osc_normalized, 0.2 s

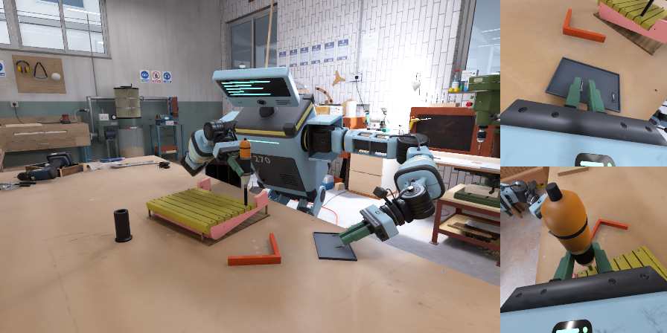R 551 185 944, 22 80 -55, 96 -27 0, 35. L 512 498 792, 50 -70 -50, -81 -58 0, 13. Base. Camera 1240 719 1153, -78 -59 -22, -60 80 0

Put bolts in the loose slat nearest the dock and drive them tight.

[-0.002, 0.007, -0.001, 0.000, 0.000, 0.000, 1.00, 0.000, 0.000, 0.000, 0.000, 0.000, 0.000, 0.77, 0.000, 0.000, 0.000]
